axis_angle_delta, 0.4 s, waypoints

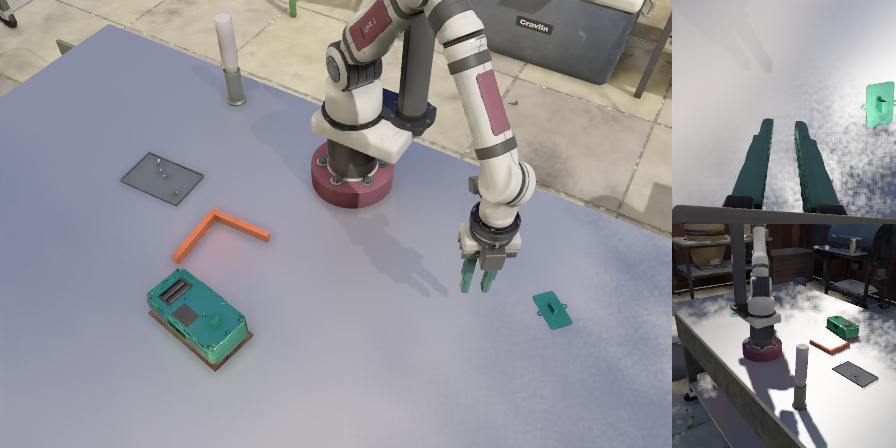R 191 338 104, -1 -1 -100, -54 84 0, 22. Camera 783 442 936, -54 -34 -77, -52 86 -1

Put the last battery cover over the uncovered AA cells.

position: -8.4 11.3 -2.3; rotation: 0.04 -0.05 1.00 14.2
